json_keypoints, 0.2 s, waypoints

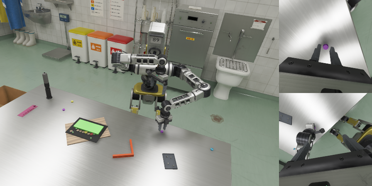R 339 31 322, 0 0 -100, -77 -64 0, 110. L 416 102 32, 0 0 -100, -45 90 1, 30. Base. Camera 1471 -89 986, -85 0 -53, -6 99 9
{"right": {"points": [339.5, 31.3, 442.2, 389.2, 73.0, 322.1, 289.4, -10.2, 322.3]}, "left": {"points": [416.7, 101.4, 151.9, 405.2, 124.0, 32.0, 427.3, 79.6, 31.8]}, "base": [0.0, 0.0, 0.000]}

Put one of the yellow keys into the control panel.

{"right": {"points": [339.5, 31.1, 442.1, 389.2, 72.8, 322.0, 289.3, -10.4, 322.2]}, "left": {"points": [417.7, 103.0, 147.6, 406.1, 125.6, 27.7, 428.2, 81.1, 27.5]}}
